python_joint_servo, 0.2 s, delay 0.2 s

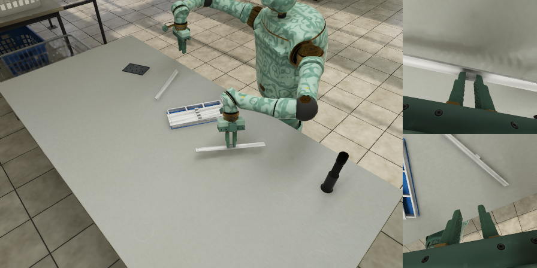R joints 121 46 -98 95 -116 115 -2, 540 -250 226, 0 0 -100, 22 -98 0, 30. L joints 95 59 -93 109 105 -116 -12, 506 364 71, 8 35 -93, -98 21 0, 17. Torso joints 224. Base. Camera 899 1129 965, -23 -68 -70, -95 33 -1
right.servo_j([2.109, 0.805, -1.707, 1.662, -2.020, 2.010, -0.030])
right.gripper.move(0.030)
left.servo_j([1.653, 1.025, -1.626, 1.897, 1.825, -2.025, -0.215])
left.gripper.move(0.017)
torso.move(0.224)
base.move(0.000, 0.000, 0.000)

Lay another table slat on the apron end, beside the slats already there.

left.servo_j([1.702, 0.761, -1.682, 1.830, 1.948, -2.101, 0.057])
left.gripper.move(0.000)
